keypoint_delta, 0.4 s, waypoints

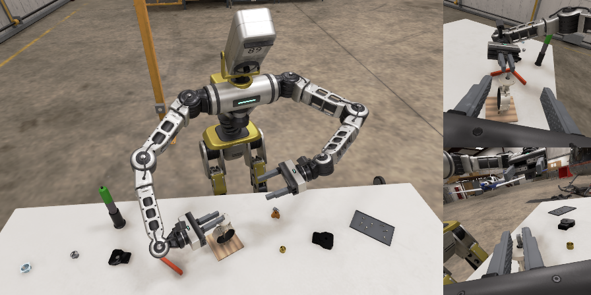R -35 761 517, 86 -1 51, 51 -1 -86, 16. L 126 679 576, -94 27 -22, -23 0 97, 70. Base. Camera 944, -2 65 76, 100 3 0

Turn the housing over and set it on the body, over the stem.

R489489494501499500501499500 L500500500 B500500500
